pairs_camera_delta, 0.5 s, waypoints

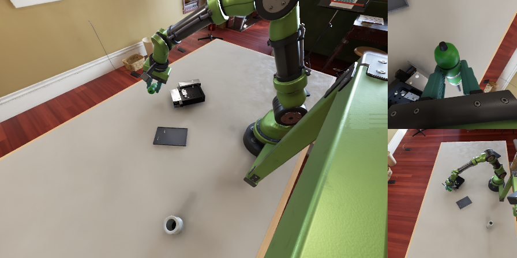R -180 -187 615, -38 40 83, -90 -35 -25, 31. Camera 537, 0 -59 -81

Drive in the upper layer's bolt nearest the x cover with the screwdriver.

position x=+77 y=-86 z=-1 rotation rx=-27.5 ry=-0.7 rz=+18.9 grip=-31
